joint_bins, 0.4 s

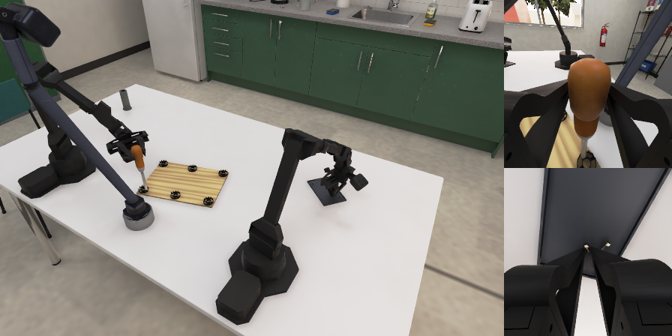R joints -10 22 101 0 57 99, 474 -546 775, 0 0 -100, 94 -33 0, 8. L joints 58 -4 142 115 59 38, 117 76 942, -34 -93 -14, -94 34 0, 36. Camera -491 -757 1633, 68 40 -62, 52 -86 0

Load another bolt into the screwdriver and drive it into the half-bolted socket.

128 128 128 127 128 129 2 128 128 128 127 128 128 125
